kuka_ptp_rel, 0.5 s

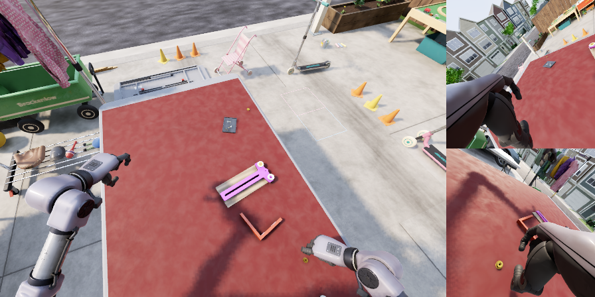R joints -37 50 120 69 -47 -52, 257 -340 828, 0 1 -100, 49 87 1, 15, tips 16 25 108, 23 68 110, 5 43 74, -11 40 66, -27 38 60. L joints 0 38 122 38 -63 -1, 510 360 1027, 26 0 -97, -91 34 -24, 26, tips 15 -18 108, 23 -75 110, 5 -43 74, -11 -40 66, -27 -37 60. Torso joints 528. Base. Head 0 58. Camera 229 0 1627, 53 0 -85, 0 -100 0

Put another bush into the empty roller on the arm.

R: PTP_REL {A1 4.03, A2 -11.60, A3 -8.06, A4 -2.73, A5 -5.11, A6 -10.01}
R: GRIP(15.0)
L: PTP_REL {A1 0.10, A2 -0.17, A3 -0.04, A4 -0.06, A5 -0.09, A6 -0.09}
L: GRIP(26.6)
